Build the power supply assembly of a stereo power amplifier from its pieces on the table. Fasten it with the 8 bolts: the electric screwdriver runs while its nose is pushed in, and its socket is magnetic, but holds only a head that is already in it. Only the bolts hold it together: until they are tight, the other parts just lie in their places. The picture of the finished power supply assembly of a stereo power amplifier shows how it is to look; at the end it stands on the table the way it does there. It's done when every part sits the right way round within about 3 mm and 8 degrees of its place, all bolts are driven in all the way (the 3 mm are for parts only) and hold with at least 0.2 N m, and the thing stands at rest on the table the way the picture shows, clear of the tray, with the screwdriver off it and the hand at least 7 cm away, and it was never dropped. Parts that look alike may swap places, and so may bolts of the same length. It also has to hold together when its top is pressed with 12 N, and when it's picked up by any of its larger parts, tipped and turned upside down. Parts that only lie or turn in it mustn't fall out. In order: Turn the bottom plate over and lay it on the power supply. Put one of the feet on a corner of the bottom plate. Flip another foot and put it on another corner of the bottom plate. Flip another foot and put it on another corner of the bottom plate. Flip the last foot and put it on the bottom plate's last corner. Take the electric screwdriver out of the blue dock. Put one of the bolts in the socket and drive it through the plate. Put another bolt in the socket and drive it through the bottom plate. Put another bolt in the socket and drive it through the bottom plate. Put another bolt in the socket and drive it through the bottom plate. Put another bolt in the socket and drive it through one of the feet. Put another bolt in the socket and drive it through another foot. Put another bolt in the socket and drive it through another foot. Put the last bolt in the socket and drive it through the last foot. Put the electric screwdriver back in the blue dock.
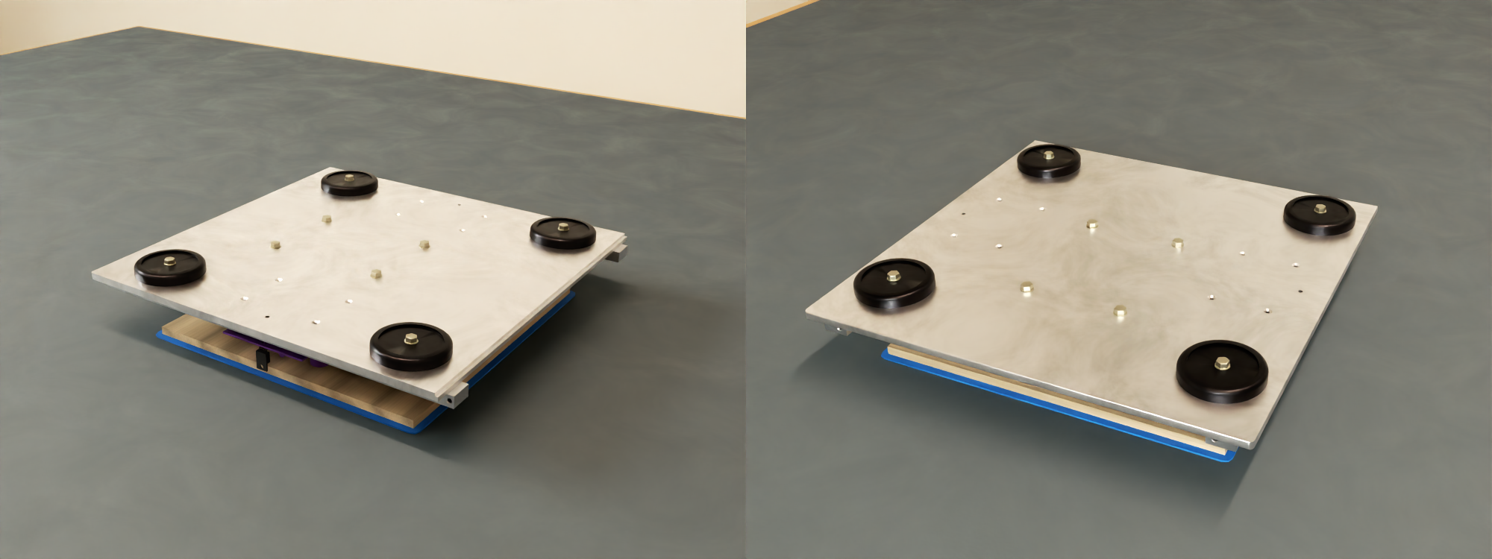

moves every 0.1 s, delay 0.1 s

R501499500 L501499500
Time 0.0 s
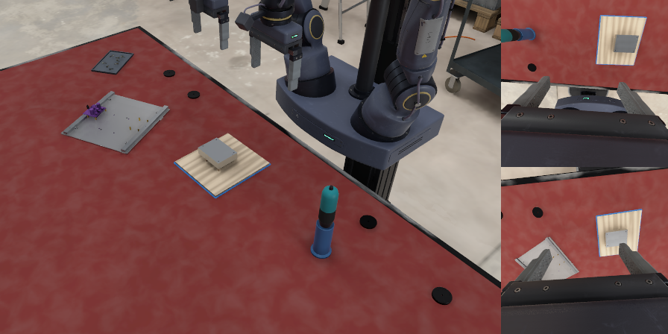C542 R472646541501600500563500422110e512583608 L510635477500600500437500578110e588583489

hold
L501500501
hold
R501500501
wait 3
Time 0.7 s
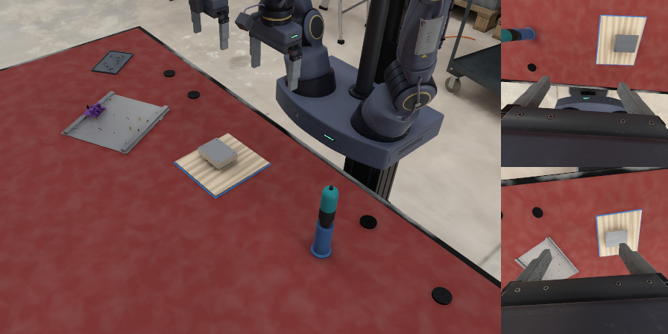C542 R472646541501600500563500422110e512583608 L510635477500600500437500578110e588583489

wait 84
B500499500
B500493500
B500483500
B500471500
B500461499
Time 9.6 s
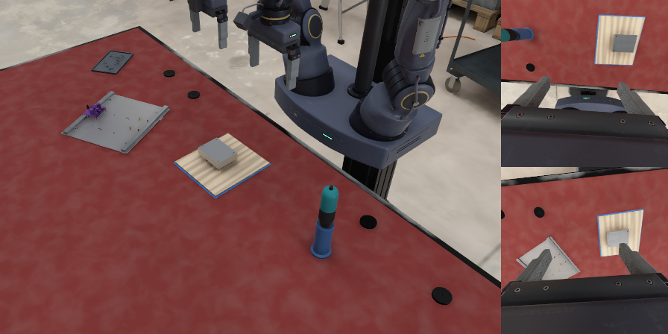C542 R470646543501600500563500422110e510583610 L509635479500600501437500578110e586583491

B500453499
B500447500
B499441500
B499437499
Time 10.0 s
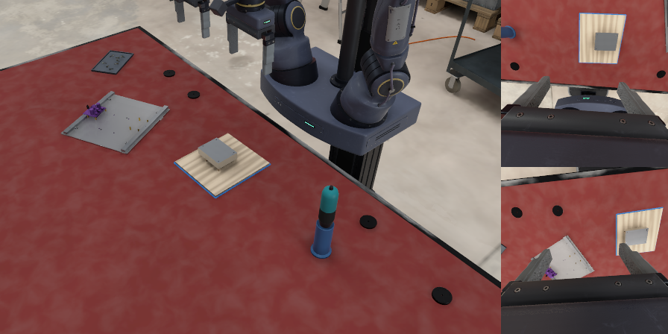C542 R457646559501600500563500422110e497583626 L496635496500600500437500578110e573583507

B500435499
B500432500
B500434500
B500440499
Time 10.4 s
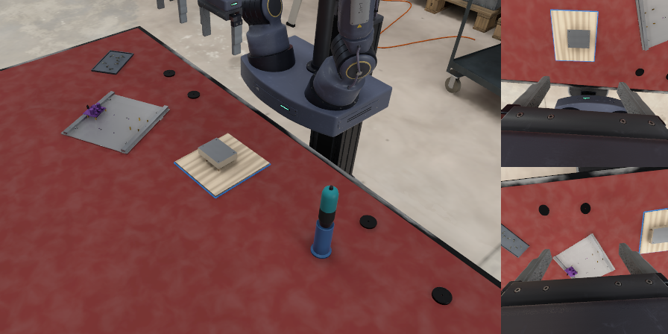C542 R439646582501600500563500422110e480583649 L478635518500600500437500578110e555583529

L503499498 B500444499
B499450499
B499460499
B500468500
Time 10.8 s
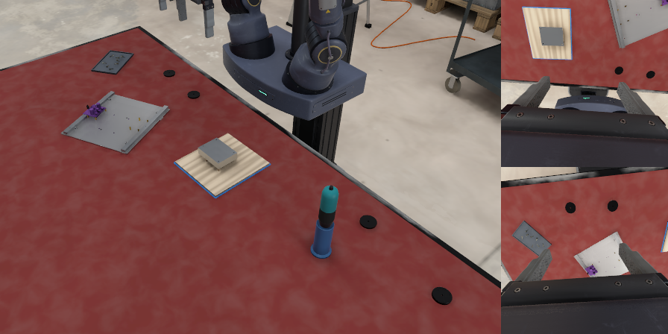C542 R424646602501600500562499422110e465583668 L462635538500600500438500578110e540583549

B500478500
B500490500
hold
hold
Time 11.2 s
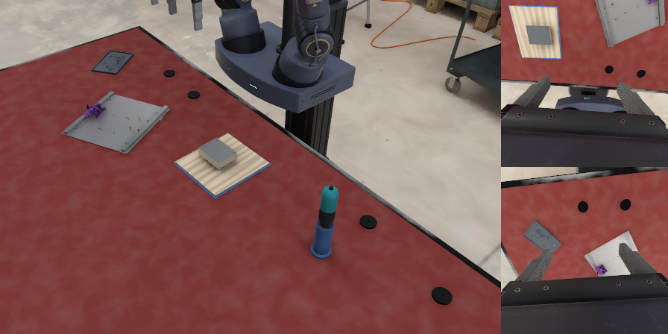C542 R417646610501600500562499422110e458583676 L456635546500600500438500578110e533583557

hold
hold
hold
hold
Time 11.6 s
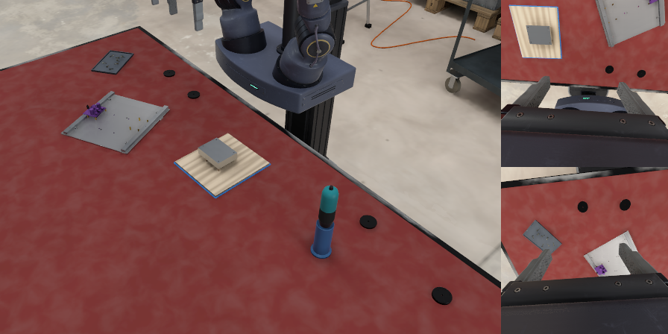C542 R418646609501600500562500422110e458583676 L456635546500600500438500578110e533583556

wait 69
R501499500500499500468 L501500501500499501460
R501500500500496500500 L500500501501498503460
R501501500500493500500 L500500500502496505460
R499502498499489499500 L500502499503493508500
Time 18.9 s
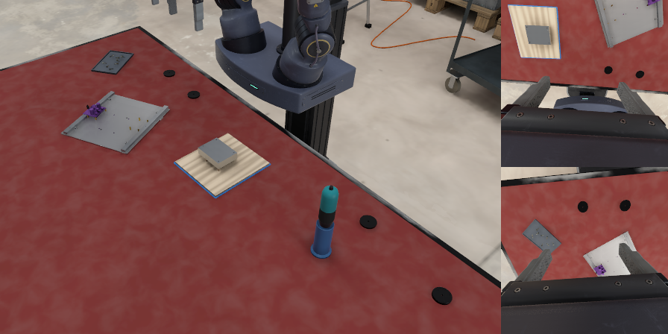C542 R418646609501600500565500424110e458583676 L456635546498600501437498577110e534583556

R497504496499485499500 L500504498504491511500
R496506494499483499500 L500506498505491512460
R494508491499482499500 L500508497506490512460
R492510488499482499500 L500511497507490512468
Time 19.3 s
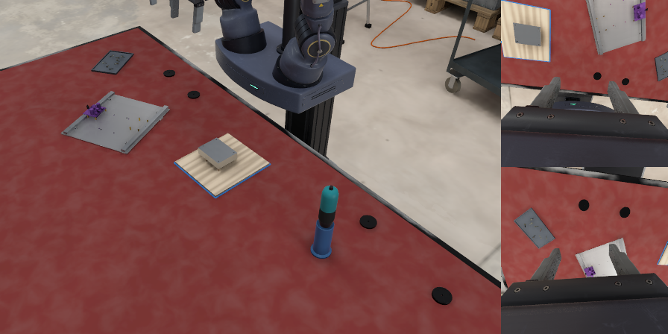C542 R416648607503600499579498439078e456583674 L455637545483598506429484569070e542582556

R491512486499482499500 L501513497508490513500
R489514486499482499500 L503514496508490513500
R487515485499482500500 L504516496508490512500
R485517483498483500500 L504519496509491511500
